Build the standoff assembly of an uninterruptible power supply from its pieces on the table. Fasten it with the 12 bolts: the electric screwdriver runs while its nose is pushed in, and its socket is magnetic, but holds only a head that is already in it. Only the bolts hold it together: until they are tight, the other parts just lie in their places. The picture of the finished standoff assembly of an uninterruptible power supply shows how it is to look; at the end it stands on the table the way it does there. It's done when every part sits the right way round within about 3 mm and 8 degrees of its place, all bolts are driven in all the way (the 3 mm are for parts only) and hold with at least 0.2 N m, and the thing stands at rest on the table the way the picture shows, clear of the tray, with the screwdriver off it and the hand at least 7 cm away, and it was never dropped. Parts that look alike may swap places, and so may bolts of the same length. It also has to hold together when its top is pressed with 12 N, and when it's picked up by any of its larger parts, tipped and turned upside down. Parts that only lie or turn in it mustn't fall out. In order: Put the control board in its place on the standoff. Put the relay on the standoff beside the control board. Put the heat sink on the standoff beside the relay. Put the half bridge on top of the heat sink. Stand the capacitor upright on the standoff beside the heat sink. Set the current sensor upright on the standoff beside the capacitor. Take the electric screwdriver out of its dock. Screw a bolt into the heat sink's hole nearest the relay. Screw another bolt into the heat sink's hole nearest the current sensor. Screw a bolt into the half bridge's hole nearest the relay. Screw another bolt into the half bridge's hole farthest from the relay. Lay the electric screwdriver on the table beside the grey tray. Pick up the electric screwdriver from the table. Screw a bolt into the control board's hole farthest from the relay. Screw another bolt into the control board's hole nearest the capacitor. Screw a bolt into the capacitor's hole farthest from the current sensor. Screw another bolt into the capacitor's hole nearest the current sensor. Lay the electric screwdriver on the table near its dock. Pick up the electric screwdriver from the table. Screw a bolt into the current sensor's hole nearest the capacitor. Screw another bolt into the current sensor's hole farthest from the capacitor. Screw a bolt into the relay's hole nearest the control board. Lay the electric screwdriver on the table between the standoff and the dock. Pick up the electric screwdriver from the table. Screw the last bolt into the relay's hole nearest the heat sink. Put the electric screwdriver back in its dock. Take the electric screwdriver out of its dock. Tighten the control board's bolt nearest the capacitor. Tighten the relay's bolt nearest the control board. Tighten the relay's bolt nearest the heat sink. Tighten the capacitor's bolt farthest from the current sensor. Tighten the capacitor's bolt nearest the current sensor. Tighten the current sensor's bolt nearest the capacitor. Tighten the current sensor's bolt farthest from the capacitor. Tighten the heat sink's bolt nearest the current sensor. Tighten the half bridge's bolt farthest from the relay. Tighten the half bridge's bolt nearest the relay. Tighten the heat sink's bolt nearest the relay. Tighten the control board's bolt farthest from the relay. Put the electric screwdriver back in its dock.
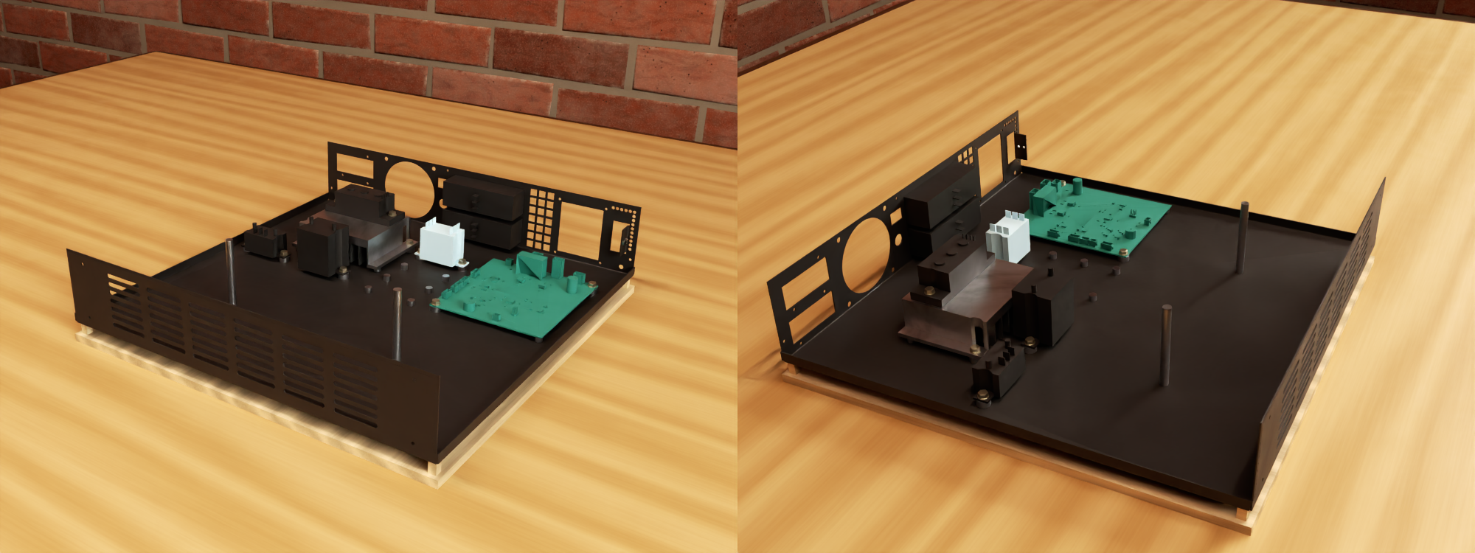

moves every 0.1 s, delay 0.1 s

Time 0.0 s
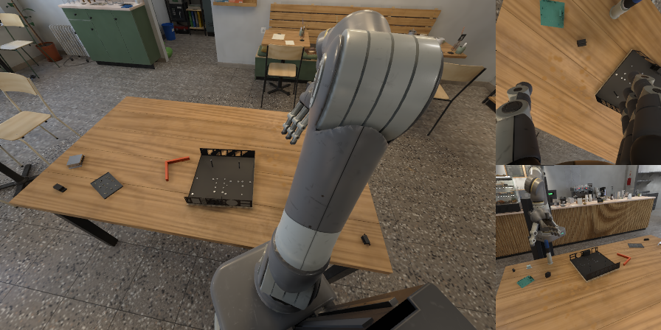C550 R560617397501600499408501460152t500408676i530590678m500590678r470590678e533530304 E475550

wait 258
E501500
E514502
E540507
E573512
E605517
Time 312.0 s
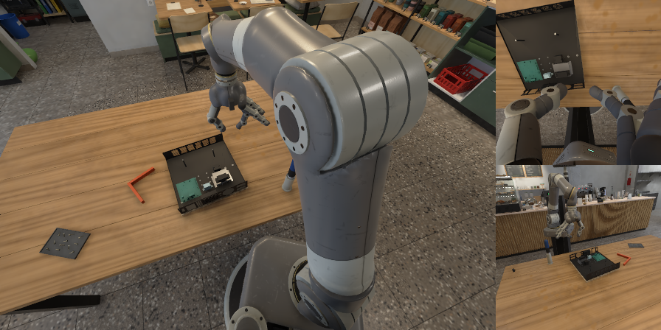C556 R491624381498600501599501517038t500468676i530625657m500529678r470625656e524532290 E512556

R551499509499513499500
R551499506500514499500t500499500m500501500
R550500505500514499500
R550500504500514500500t500498500m500501500
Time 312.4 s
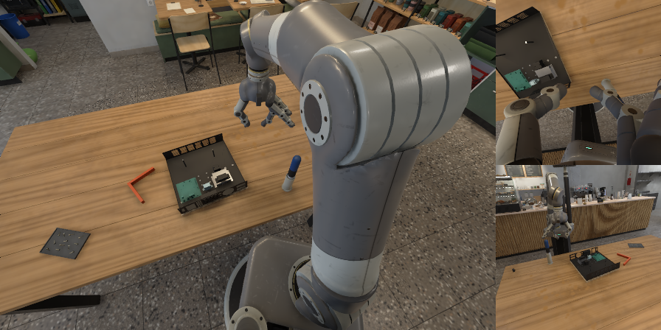C556 R511624384499600501600501498039t500468676i530625657m500530678r470625656e528531290 E512556

R549501503500514500500
R550500501500514500500m500501500
R551499500500514499500
R552499499500514499500t500499500m500501500
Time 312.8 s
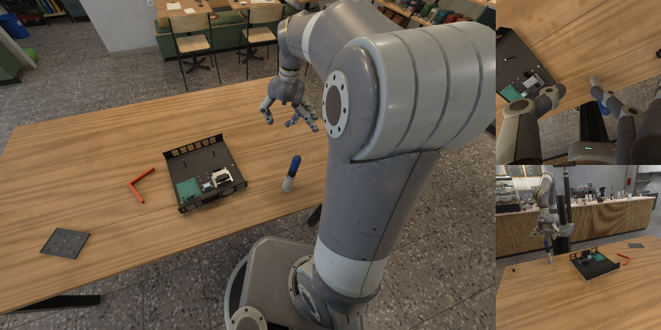C556 R533624385498600501597502476041t500466676i530625657m500531678r470625656e533530290 E512556

R553500497500514499500
R554500495500514500500m500502500
R553500494500514500500
R552501494500514499500t500499500
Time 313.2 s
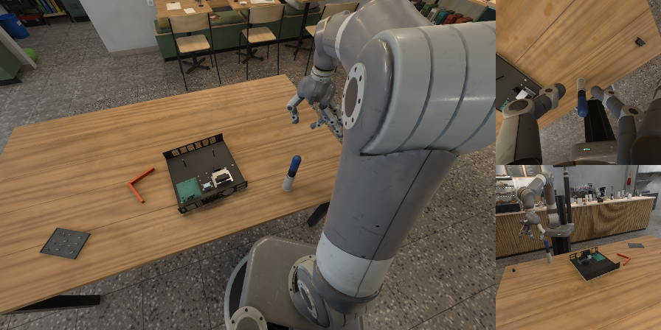C556 R559624383499600501589502453043t500466676i530625657m500532679r470625656e539530290 E512556

R552502493500514499500
R552502492500514500500t500498500m500501500
R551501490500514500500
R549501488500514499500
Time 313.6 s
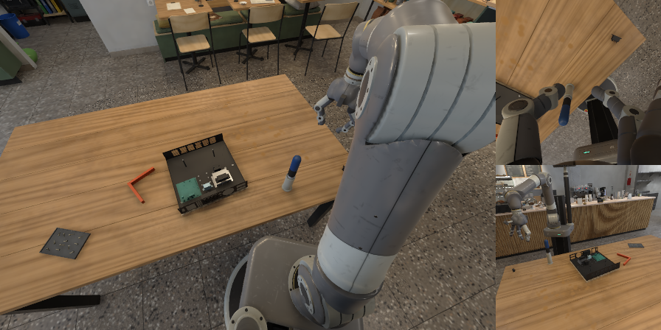C556 R582625380499600501576502435045t500465676i530625657m500533679r470625656e544531293 E512556

R549500487500514499500
R547502486501514498500t500499500m500501500
R541508487502512497500
R531518489504509494500
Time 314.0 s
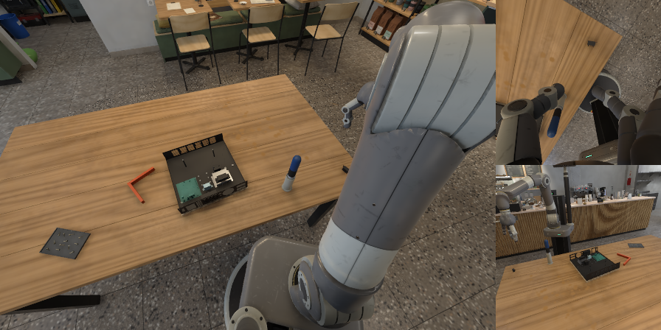C556 R601625375500600502563501422047t500464676i530625657m500534679r470625656e547532295 E512556

R519529493506506491500
R509538495507503488500
R502545498509501485500
R498550500510500484500
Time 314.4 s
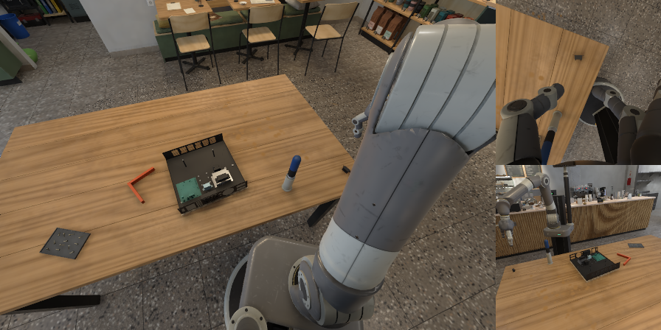C556 R611637371512599509555501416048t500463676i530625657m500535679r470625656e547531294 E512556

R496551499510500484500
R496551499510500483500
R495551499510500484500
R495550499510500485500
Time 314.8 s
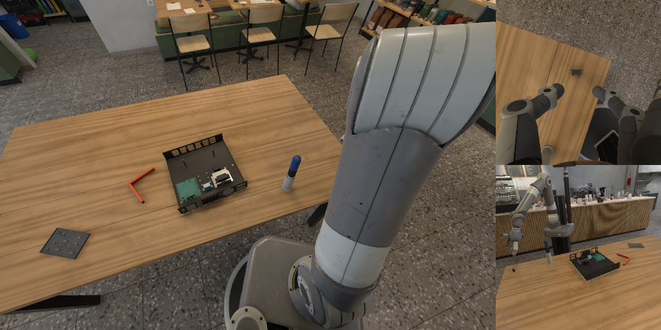C556 R611662371538590523554499416048t500463676i530625657m500535679r470625656e537535302 E512556

R496546498509499486500
R496539499508499487500
R498527499506500491500
R499517499503500494500
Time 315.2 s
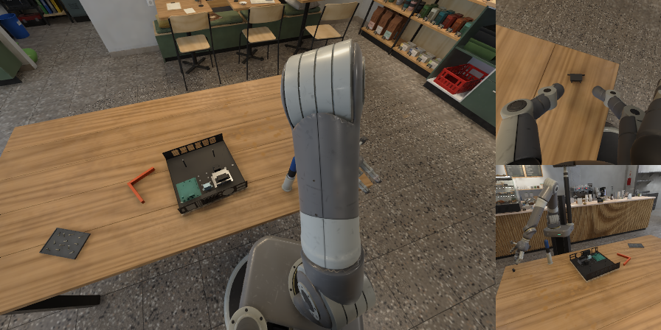C556 R610679370552579533554499416048t500463676i530625657m500535679r470625656e525547316 E512556

R500508499
hold
R499500500
hold
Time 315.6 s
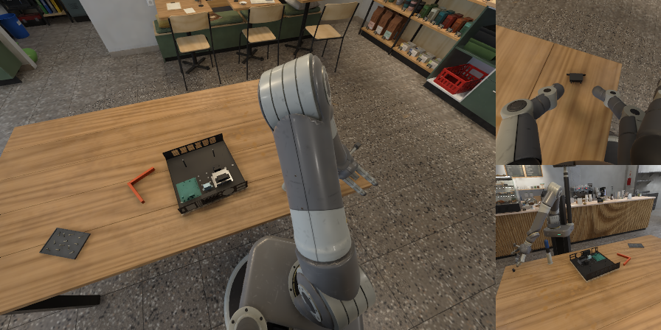C556 R610683370556575535554498416048t500463676i530625657m500535679r470625656e520552321 E512556

hold
hold
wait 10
R502502502
R504506504
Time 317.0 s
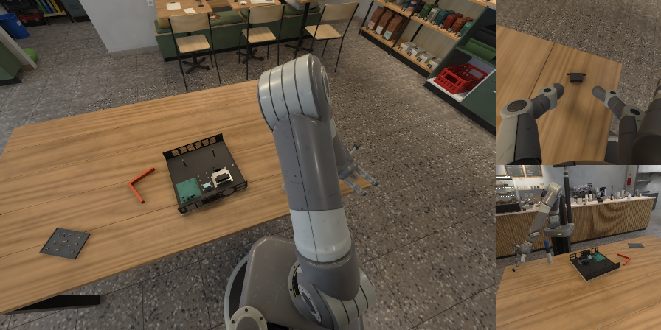C556 R610684371556575535554498416048t500463676i530625657m500535679r470625656e520553322 E512556

R506510506501499499500
R508514508
R509515508
R509514507
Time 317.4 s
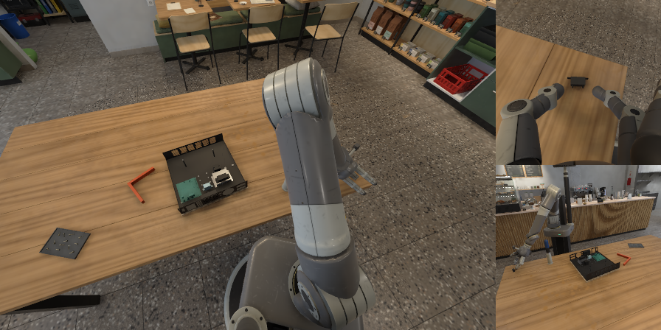C556 R613689373557574536555498416048t500463676i530625657m500535679r470625656e522556326 E512556

R509511506
R508509503
R506507503
R503505502
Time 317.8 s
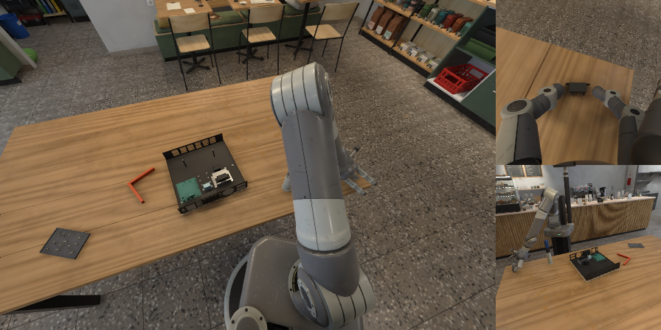C556 R617694376557574536555498416048t500463676i530625657m500535679r470625656e527561331 E512556

R502503501
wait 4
Rt500499499
R500499500
hold
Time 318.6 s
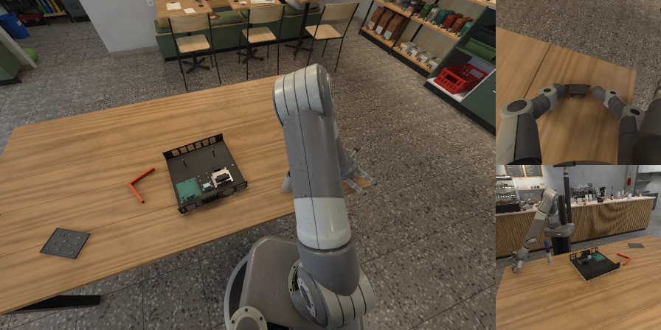C556 R617694376556574536555498416048t500463676i530625657m500535679r470625656e528562332 E512556

R500499500
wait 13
Rt500504500m500494499
hold
hold
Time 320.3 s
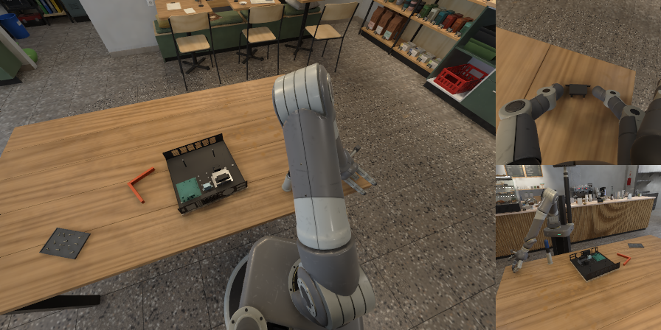C556 R617694376556574536555498416045t500464675i530625657m500532678r470625656e527562332 E512556

Rt500504500m500495500
Rt500504500m500496500
Rt500504500m500496500
Rt500504500m500496500
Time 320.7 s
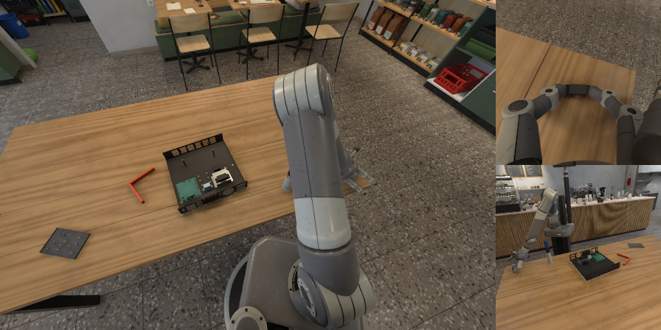C556 R617694376556574536555498416036t500467675i530625657m500527678r470625656e527562332 E512556

Rt500504500m500496500
Rt500504500m500496500
Rt500504500m500496500
Rt500501500m500498499r500499501
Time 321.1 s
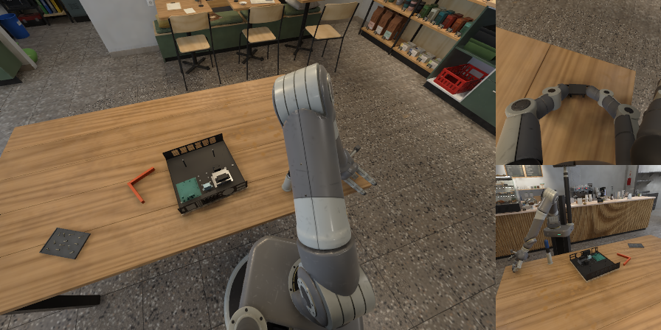C556 R617694376556574536555498416028t500472676i530625657m500523678r470625656e527562332 E512556

Rt500503499i500496503m500493498r500494505
Ri500493506r500493506
Rt500504499i500493506m500492498r500493506
Ri500492506r500492506
Ri500492506r500492506
